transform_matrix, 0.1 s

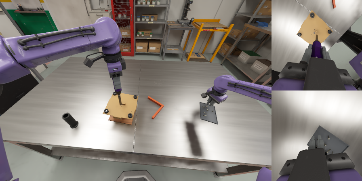R 527 -538 39, 8 -21 -97, -95 -32 0, 9. L 487 68 278, -1 0 -100, -97 -25 1, 34. Base. Head -3 45. Camera 132 -4 584, 71 -3 -71, -5 -100 0
right matrix: 0.313 -0.947 0.076 0.527 -0.922 -0.322 -0.212 -0.538 0.226 -0.004 -0.974 0.039; gripper: 0.009
left matrix: 0.255 -0.967 -0.007 0.487 -0.967 -0.255 0.000 0.068 -0.002 0.007 -1.000 0.278; gripper: 0.034
base: 0.000 0.000 0.000
head: -0.046 0.786

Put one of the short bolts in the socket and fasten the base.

right matrix: 0.337 -0.938 0.082 0.526 -0.914 -0.347 -0.210 -0.538 0.225 -0.004 -0.974 0.037; gripper: 0.010
left matrix: 0.255 -0.967 -0.007 0.486 -0.967 -0.255 0.000 0.068 -0.002 0.007 -1.000 0.279; gripper: 0.024
head: -0.049 0.786
